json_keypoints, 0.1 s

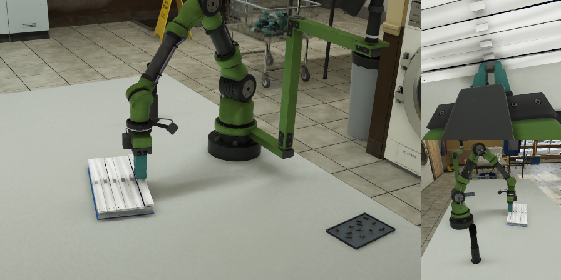R 365 95 806, 1 0 -100, -26 -97 0, 17. Camera 950 1445 1538, -47 -79 -40, -87 50 3
{"arm": {"points": [364.2, 94.9, 925.6, 370.1, 112.7, 805.7, 360.6, 77.1, 805.6]}}

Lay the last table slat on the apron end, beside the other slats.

{"arm": {"points": [364.2, 94.9, 921.6, 368.0, 104.5, 801.7, 362.8, 85.2, 801.6]}}
